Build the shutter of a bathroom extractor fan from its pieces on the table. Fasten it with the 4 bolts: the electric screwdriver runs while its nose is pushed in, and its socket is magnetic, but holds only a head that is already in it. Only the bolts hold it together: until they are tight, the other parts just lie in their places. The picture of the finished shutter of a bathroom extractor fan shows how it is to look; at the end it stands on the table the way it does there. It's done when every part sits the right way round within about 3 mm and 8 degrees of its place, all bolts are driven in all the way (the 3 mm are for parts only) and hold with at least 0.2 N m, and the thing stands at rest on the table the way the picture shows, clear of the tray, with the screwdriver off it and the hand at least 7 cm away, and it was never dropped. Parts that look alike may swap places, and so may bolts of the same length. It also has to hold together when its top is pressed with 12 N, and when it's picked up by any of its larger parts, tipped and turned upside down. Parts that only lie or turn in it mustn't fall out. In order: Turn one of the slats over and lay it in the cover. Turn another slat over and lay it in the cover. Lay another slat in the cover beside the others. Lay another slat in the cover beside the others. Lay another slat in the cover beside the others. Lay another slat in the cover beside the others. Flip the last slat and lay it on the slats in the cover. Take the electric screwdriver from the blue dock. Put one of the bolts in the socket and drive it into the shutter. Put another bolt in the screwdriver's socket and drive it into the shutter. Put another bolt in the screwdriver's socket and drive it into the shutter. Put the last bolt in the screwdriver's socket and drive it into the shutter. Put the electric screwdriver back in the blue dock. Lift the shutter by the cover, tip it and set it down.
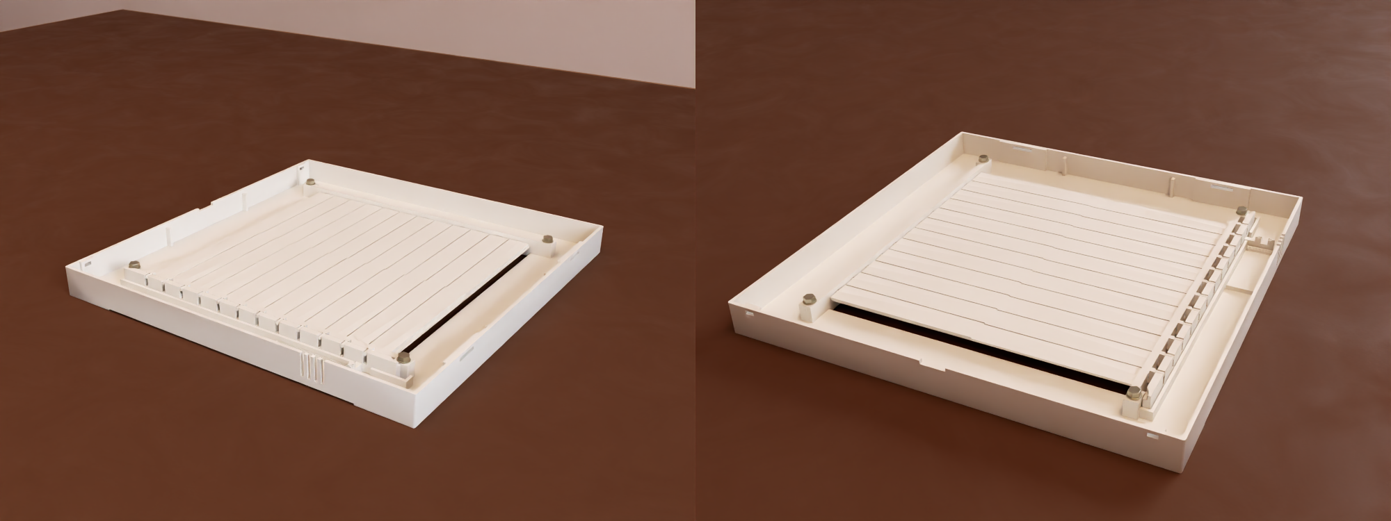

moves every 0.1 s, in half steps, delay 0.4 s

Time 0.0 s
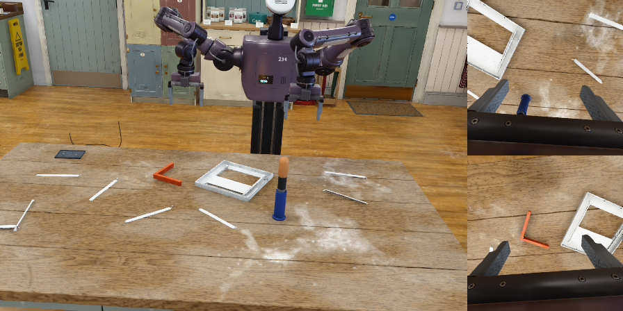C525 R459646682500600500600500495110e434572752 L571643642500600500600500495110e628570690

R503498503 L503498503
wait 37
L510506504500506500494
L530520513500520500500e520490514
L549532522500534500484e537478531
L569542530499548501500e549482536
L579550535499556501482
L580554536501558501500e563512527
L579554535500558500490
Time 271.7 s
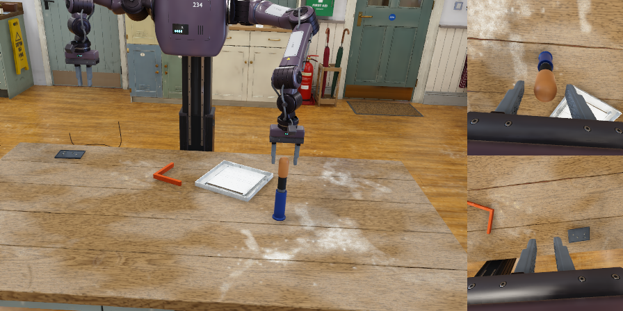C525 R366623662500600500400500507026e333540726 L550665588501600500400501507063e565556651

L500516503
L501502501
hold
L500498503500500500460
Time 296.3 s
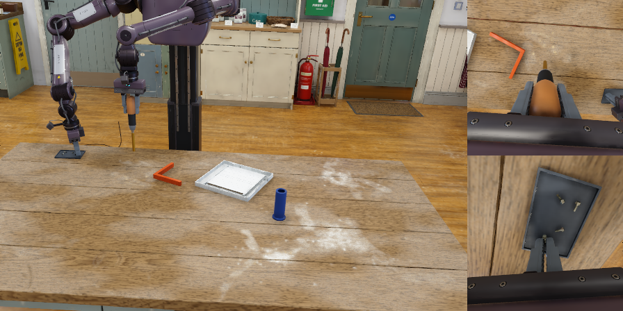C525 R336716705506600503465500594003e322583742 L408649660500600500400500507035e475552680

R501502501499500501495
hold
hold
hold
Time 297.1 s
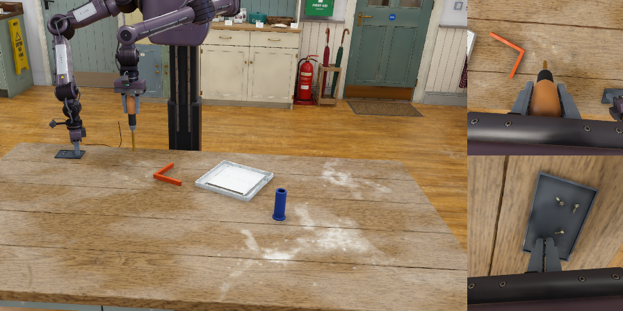C525 R335717704500600500465500594002e321583743 L408649660500600500400500507035e475552680

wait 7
R501482501
R501456501
R507442490496486499500
R517442478489466497500 L504496504
R522458465482450496500
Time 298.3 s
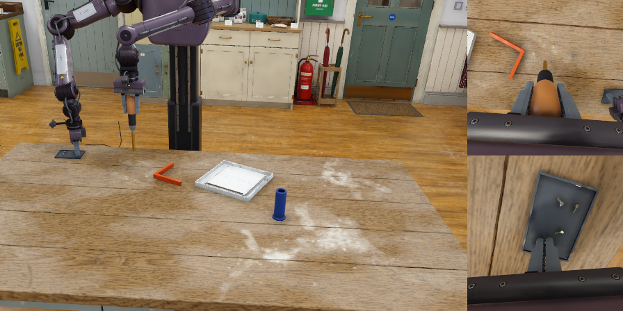C525 R335717704500600500465500594002e321583743 L408649660500600500400500507035e475552680

R526478455477440497500
R527490451472436500500
R527490448472436503500
R527490451470436507500
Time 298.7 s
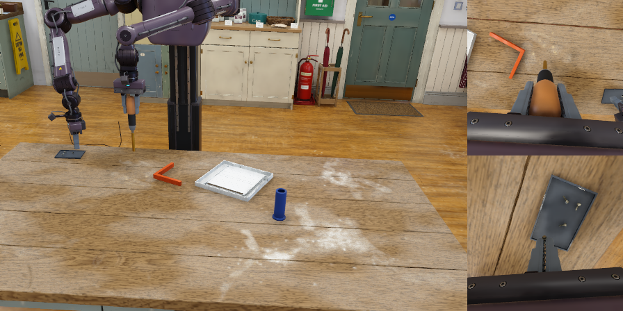C525 R337706702501600496453504588002e318576747 L408649660500600500400500507035e475552680

R530490451469436508500e502504487
R533490454467438510500
R533488454465440512500
R539490456462442512500
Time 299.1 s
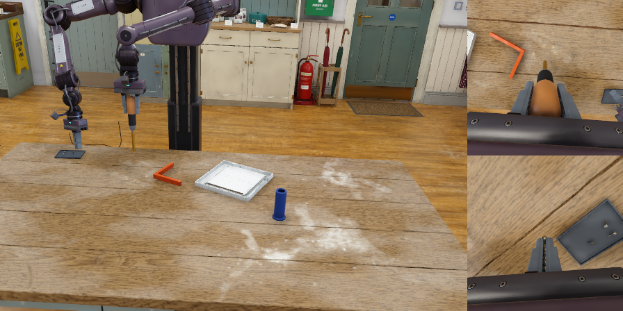C525 R342703691508597479418518555001e317574747 L408649660500600500400500507035e475552680

R550492459459444510500
R563492467455450505500
R575492474451454498500
R591492481448462490500
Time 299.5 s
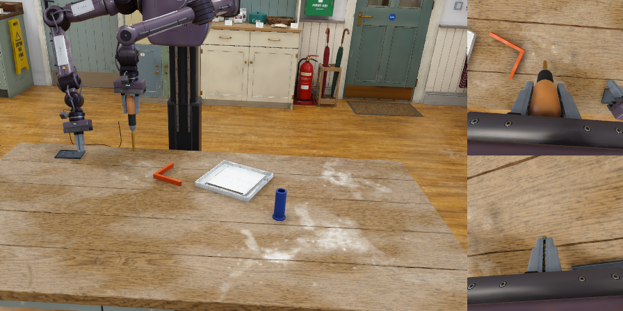C525 R349701679515591461402519505001e318575746 L408649660500600500400500507035e475553680

R602494492448468481500
R607496501449474474500
R606494505451480473500
R603494502455484474500
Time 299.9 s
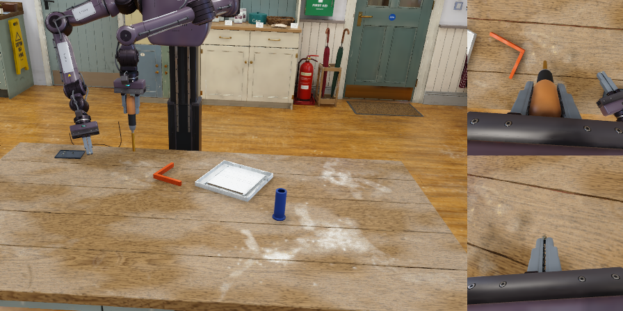C525 R362700671532574441408509462001e320582744 L408649660500600500400500507035e475553680

R596494492459488478500
R584496479470494484500
R570498468483496491500
R554498461493498496500e557526478
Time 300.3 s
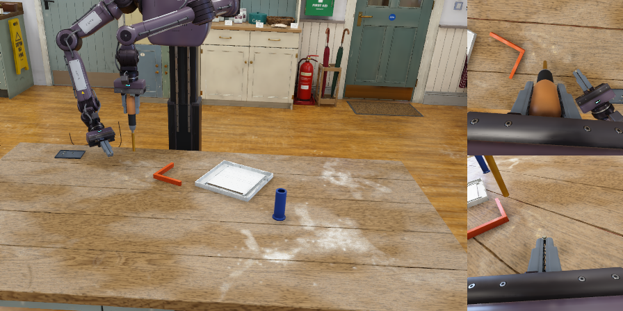C525 R385699670556541428420505441001e331599743 L408649660500600500400500507035e475553680

R540496461
R523498475
R510500493
R501498501
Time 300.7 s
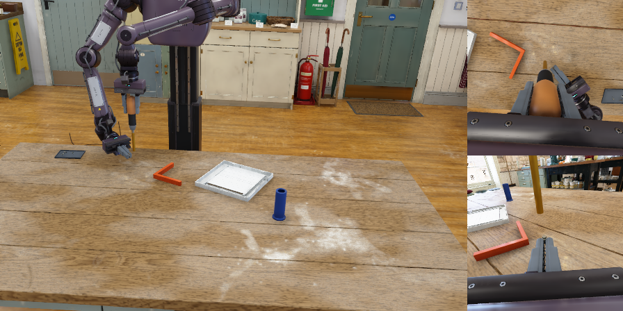C525 R403699665564516425424501435001e349615742 L408649660500600500400500507035e475553680

hold
hold
hold
hold
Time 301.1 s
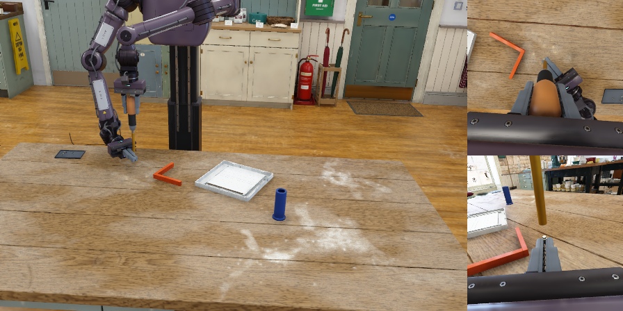C525 R409699659565515425424501435001e354617739 L408649660500600500400500507035e475553680

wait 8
L503498503
L504508501
L503516500
L503516500
L504510501
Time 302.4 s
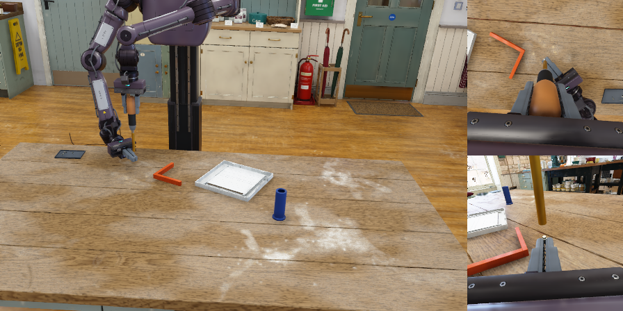C525 R409699660565515425424501435001e354617739 L408649660500600500400500507035e475553680

R501496501 L503504503
hold
hold
hold
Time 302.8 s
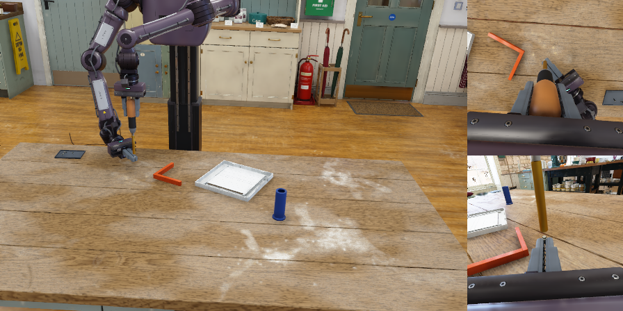C525 R409699660565515425424501435001e354617739 L408652660500600500400500507035e474555680

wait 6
L503498503
hold
L506500503
L506500503
L504500504
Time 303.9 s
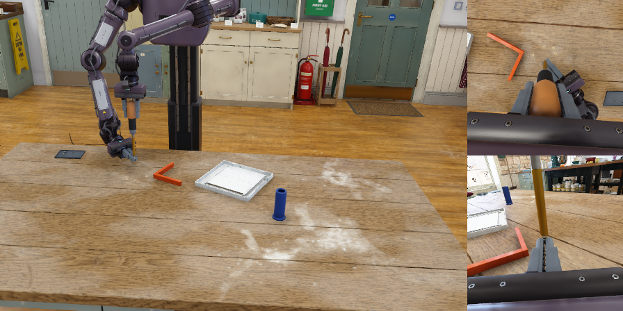C525 R409698659565515425424501435001e354617739 L408653660500600500400500507035e474555680

L501500504
hold
L500498503
hold
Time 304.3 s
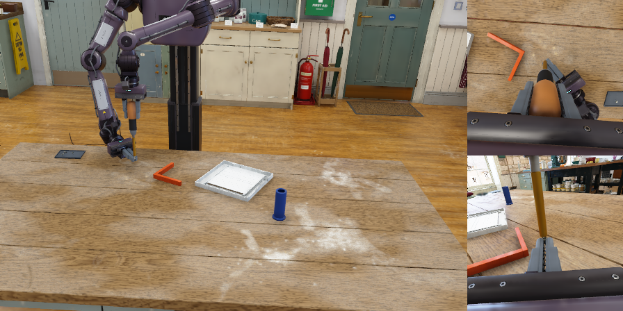C525 R409698659565515425424501435001e354617739 L409654660500600500400500507035e474555680

L503498500
L503500500
L504502501
L504502504
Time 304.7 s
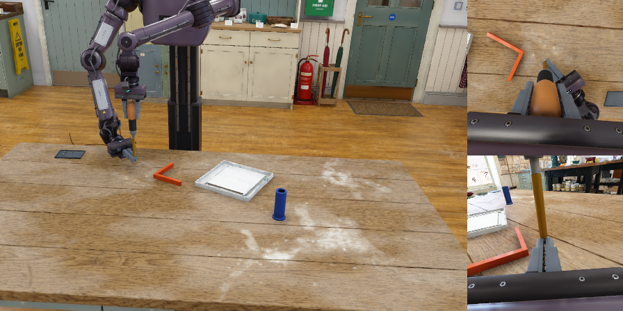C525 R409698660565515425424501435001e354617739 L408654660500600500400500507035e474556680

R504494501497500500500 L504502504
R503494500 L503504503
L501506504
R501494501 L501506504
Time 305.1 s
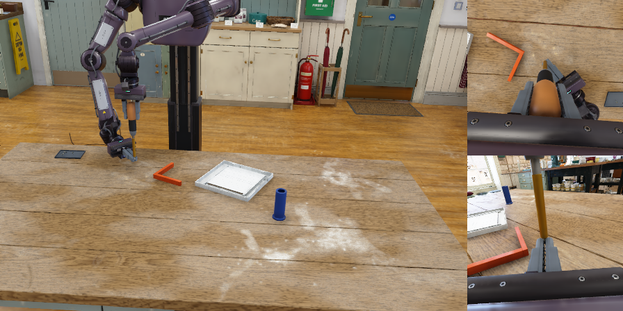C525 R409699660564515425424501435001e354617739 L408655660500600500400500507035e474556680

hold
L503504503
hold
L503500503
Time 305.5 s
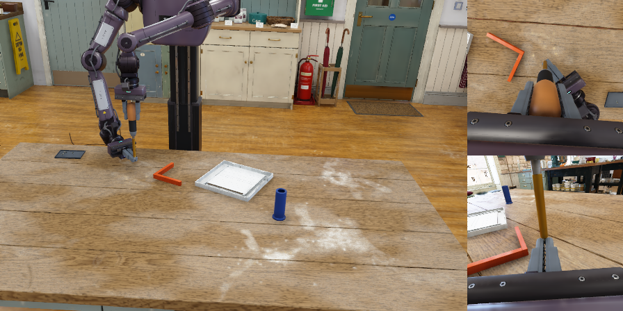C525 R409699659564515425424500435002e354617739 L408655660500600500400500507035e474556680

L503496503
L501496504
L501496504
hold
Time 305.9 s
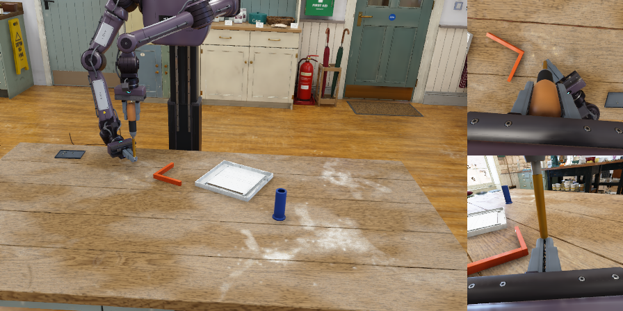C525 R409699660564515425424500435001e354617739 L408655660500600500400500507035e474556680

hold
hold
hold
hold
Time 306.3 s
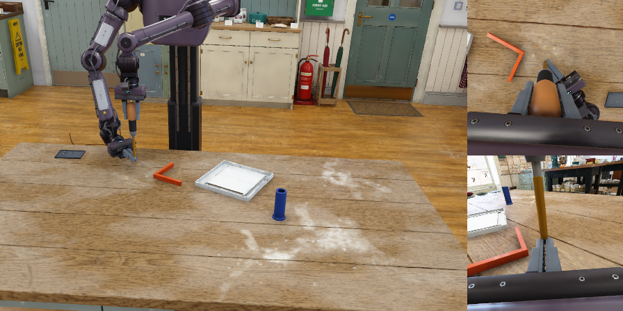C525 R409698659564514425424500435002e354617739 L408655660500600499400500507035e474556680

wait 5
L503496503
hold
R503498503500500500514 L503494503
R503498503500500500512
hold
R501500501
L503492503
L503484503
L503476503
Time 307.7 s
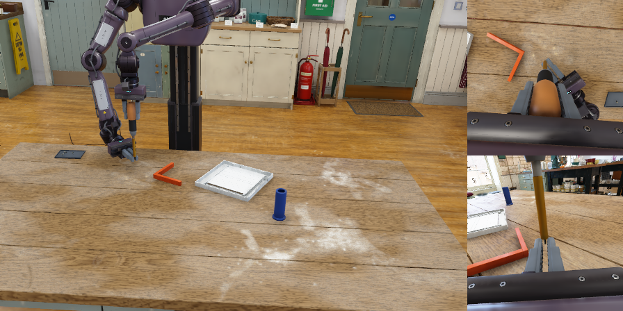C525 R409698660564514425424501435014e354617739 L408655660500600500400500507035e474556680

L503472503
L503476503
hold
hold
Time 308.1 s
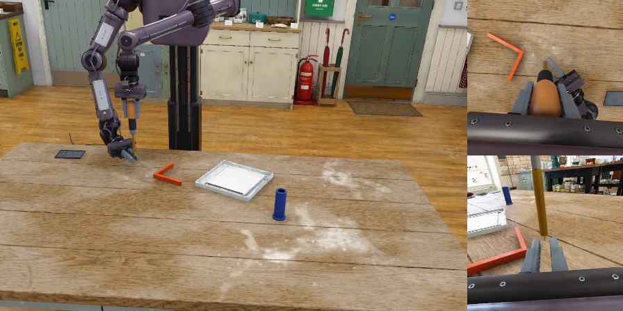C525 R409699659564514425424501435014e355617739 L408653660500600500400500507035e474555680

hold
hold
L503496503
hold
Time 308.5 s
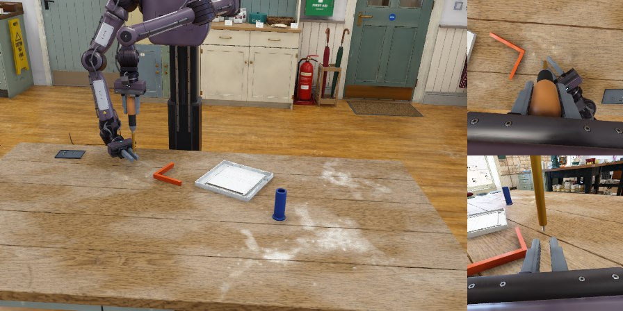C525 R409699660565514425424501435014e355617739 L408649660500600500400500507035e475553680

hold
hold
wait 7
R500496503 L506496503
R484496521 L528498503
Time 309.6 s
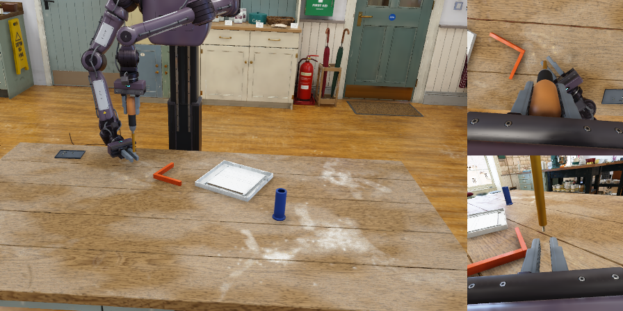C525 R409699659564514425424501435014e355617739 L408649660500600500400500507035e475553680

R463498542501500501500 L559500503
R439500549511502506500 L585500504
R418498545523506512500 L599502506
R404498527534510520500 L603504505e588490489
R398500510545514526500e407398491 L603504505501500499500
R394502501549520527500 L605504504e586490502
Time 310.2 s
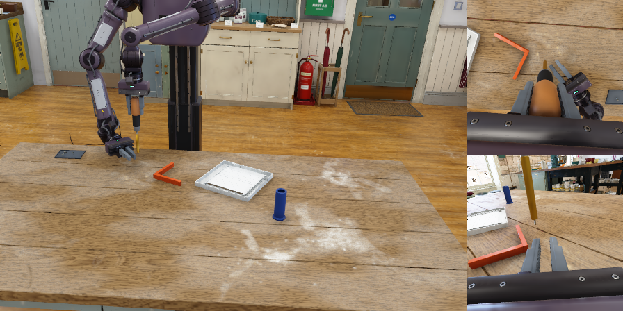C525 R404699664564515425424501435014e351616741 L414650660500600500400500507035e481553678

R394504503552522527500e435410499 L607504504
R398498505551530520500 L605500504e585486515
R411502518552538510496e465442510 L606506508
R422498518548548500500 L602502504e579488526
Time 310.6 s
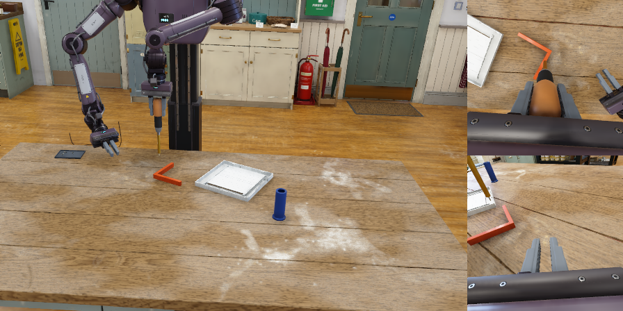C525 R383698669554542427419505442014e331598742 L436651661500600500400500507035e503551675

R438504525544554490500 L606506508
R453502526537558483500 L602500504
R467504529533560479500 L605506507
R476504529528562478500 L605504504
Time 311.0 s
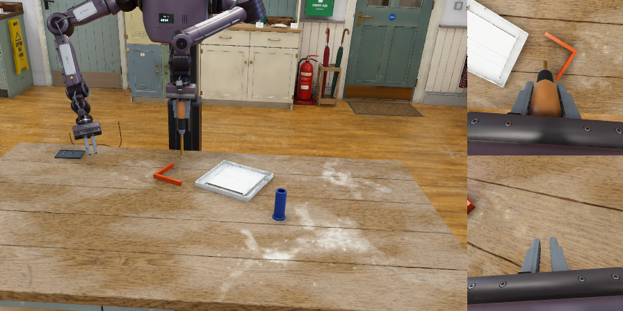C525 R361699671530575441407511466014e320580743 L459652661500600500400500507035e523549679

R480504531526564478500 L603504502
R481504532526566478500 L602504504e565512557
R481504532524568479500e499496501 L605504507
R481502532524568482500 L605504507e555512561
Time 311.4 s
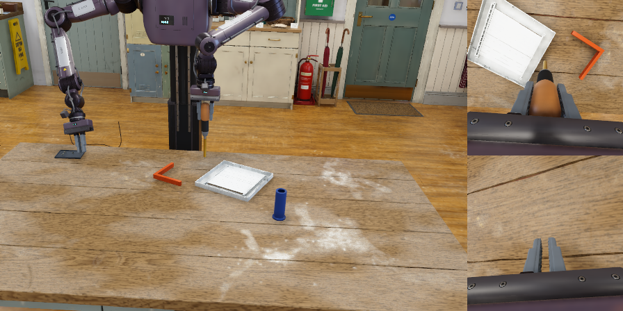C525 R349700677517588456404526514009e318576746 L482654662500600500400500507035e542548688

R481504532523568483500 L605504504e549522564
R483508534521568485500 L605508507
R481502532521568487500 L602504507
R479502532520570489500 L598510505
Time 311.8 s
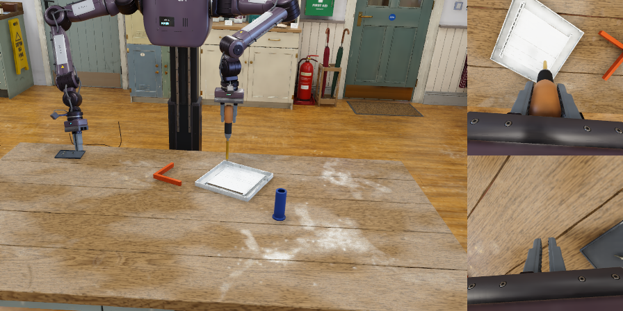C525 R345701684513593466430533563009e317574748 L505656663500600500400500507035e557549701

R479504532518570490500 L586520505
R480504534520570492500 L561532505
R480504534520572495500 L528542503
R480504531517572497500 L507530501500500497500
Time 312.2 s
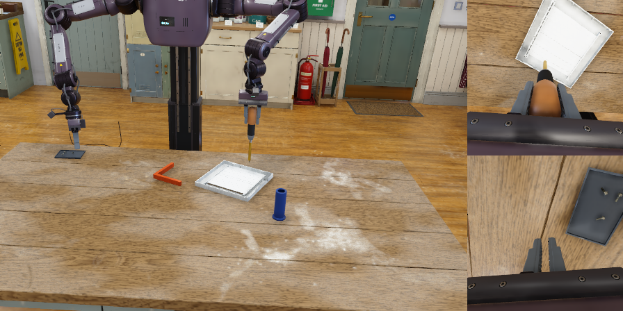C525 R341702691509597477476525594009e317574749 L529657664500600500400500507035e567552716

R480506534517572497500
R480508534516570499500e506504492
R481514532514568503500 Le501504501
R487528521510550504500e510524487
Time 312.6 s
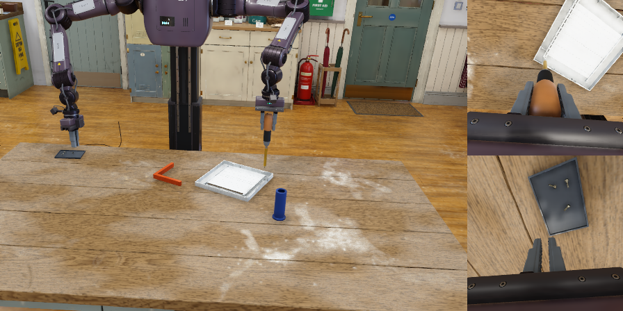C525 R336703698504599488530510595009e316574750 L542665665500600500400500507035e569555720

R498540513506524500500 Le500506500
R499530504501508499500e513522485 L500496500
R500514503500502500500 Le500504500
hold
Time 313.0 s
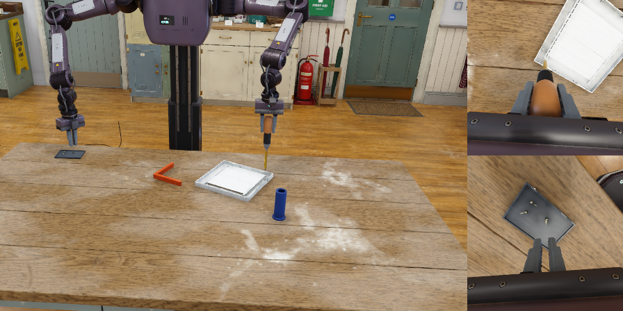C525 R331705704500600498575501566009e317576750 L542666664501600500400501507035e569555719

hold
hold
hold
hold
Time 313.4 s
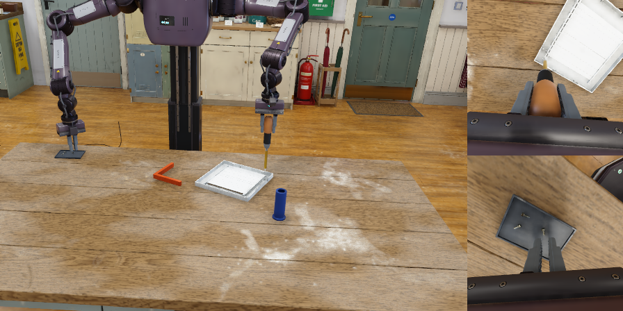C525 R331712706500600500582500557009e319580748 L542666664501600500400501507035e569555720

hold
hold
hold
hold
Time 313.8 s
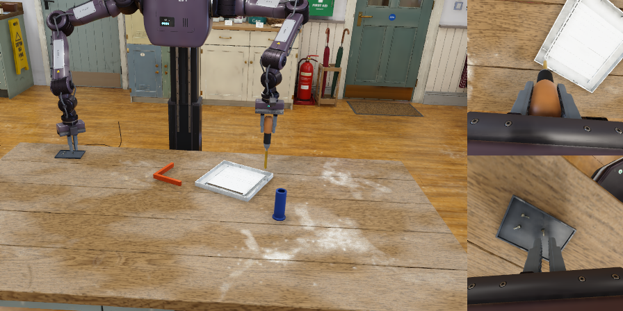C525 R331712706500600500582500557009e319580748 L542666665501600500400501507035e569556720

hold
hold
hold
hold
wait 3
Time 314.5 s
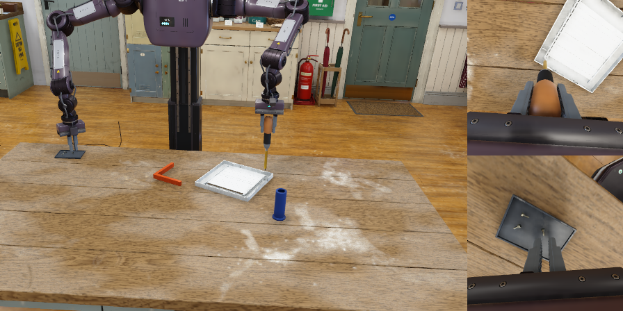C525 R331712706500600500582500557009e319580748 L542666665501600500400501507035e569556720

hold
hold
hold
hold
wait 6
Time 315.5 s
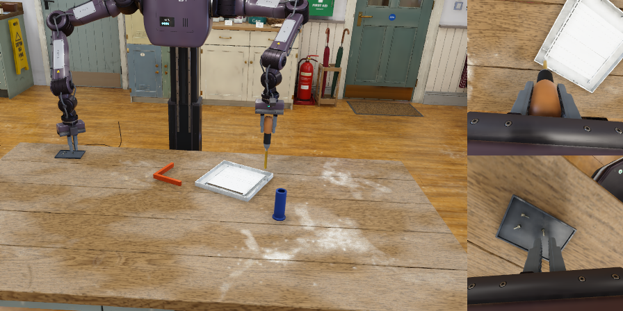C525 R331712706500600500582500557009e319580748 L542666665501600500400501507035e569556720

hold
hold
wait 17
L500498500499500501500
L497506494
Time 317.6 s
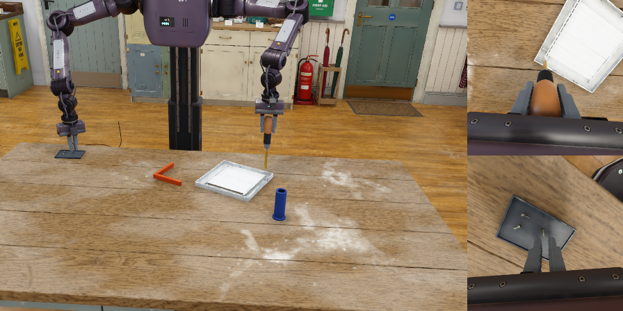C525 R331712706500600500582500557009e319580748 L542666665501600500400501507035e569556720

L496512493499500501500
L496512496e496512490
L499508499
hold
hold
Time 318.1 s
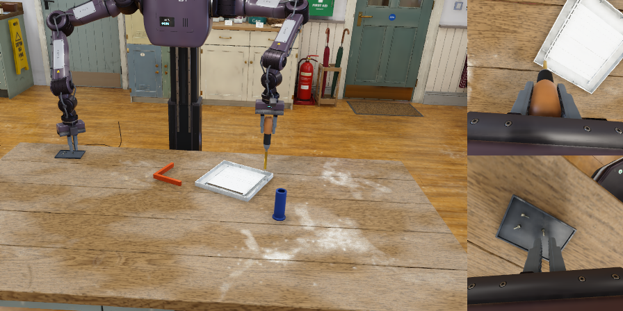C525 R331712706500600500582500557009e319580748 L542667664500600500400500507035e569556719

hold
hold
hold
hold
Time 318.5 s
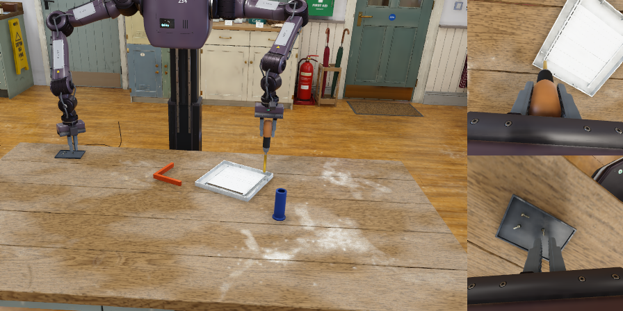C525 R331711706500600500582500557009e318581748 L542670663500600500400500507035e569557718

hold
L500496506
hold
L501496504
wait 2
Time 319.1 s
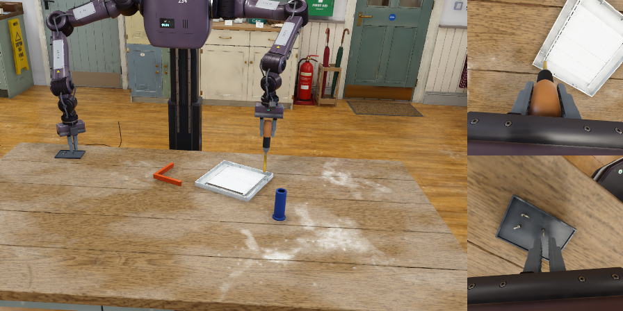C525 R331712706500600500582500557009e318581748 L542670663500600500400500507035e569557718

hold
hold
L499498501
L500502503
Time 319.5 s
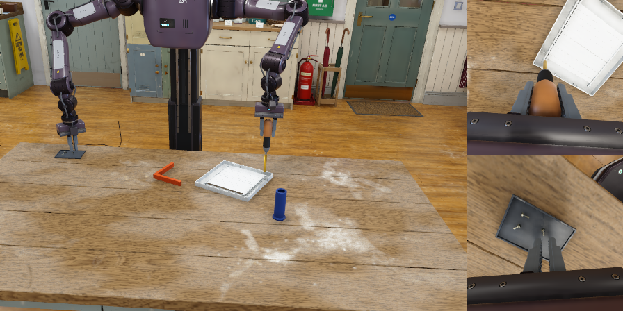C525 R331712706500600500582500557009e318581748 L542670663500600500400500507035e569557719

L500504503
L500506503
L500504503
L501502501
L501502501
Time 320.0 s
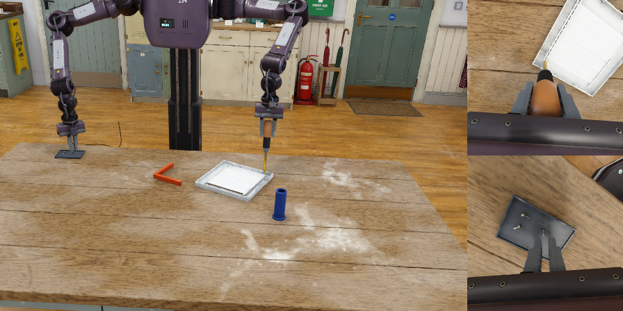C525 R331712706500600500582500557009e318581748 L542670663500600500400500507035e569558719

hold
hold
hold
hold
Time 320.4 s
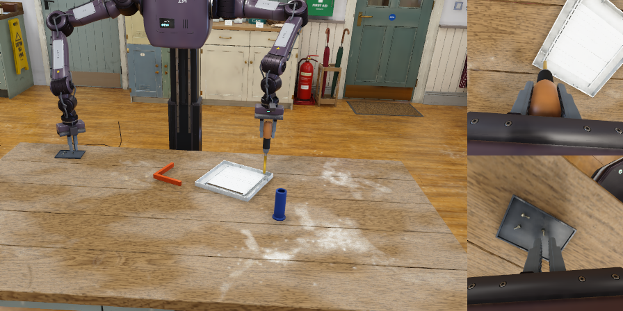C525 R331712706500600500582500557009e318581748 L542671663500600500400500507035e568558718

hold
hold
L501500504
L501498504
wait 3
L499498501
L500500500
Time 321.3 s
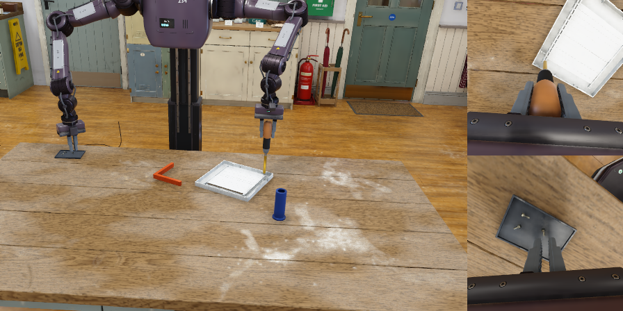C525 R331712706500600500582500557009e318581748 L542671663500600499400500507035e569558718

hold
L503498500
L504498501
L503500503
L501498504
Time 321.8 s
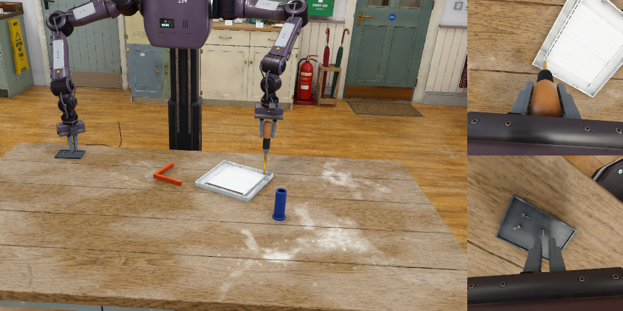C525 R331712706500600500582500557009e318581748 L542671663500600500400500507035e568558718

hold
L499498504
L499500501
hold
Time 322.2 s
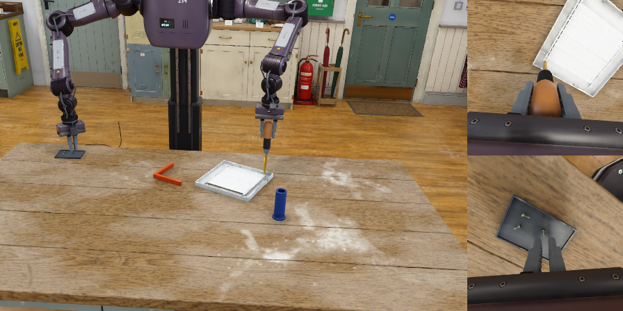C525 R331712706500600500582500557009e318581748 L542671663499600500400499507035e568558718

L499498501
hold
hold
hold
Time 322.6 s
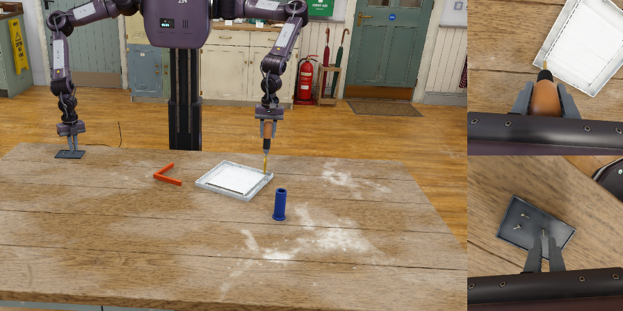C525 R331712706500600500582500557009e318581748 L542672664500600500400500507035e568558718

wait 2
L500500500
L500504500
L500506503
L500506503
L500508503
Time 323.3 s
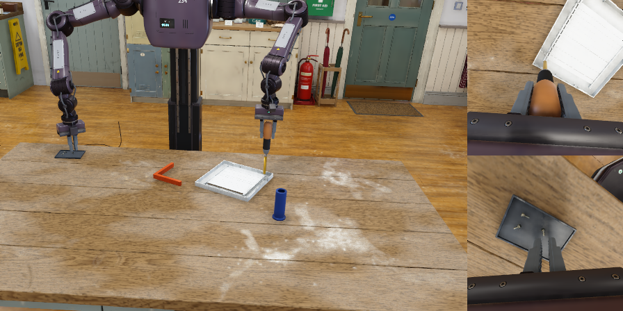C525 R331712706500600500582500557009e318581748 L542672663500600500400500507035e568558718

hold
L501506501
L501508501
hold
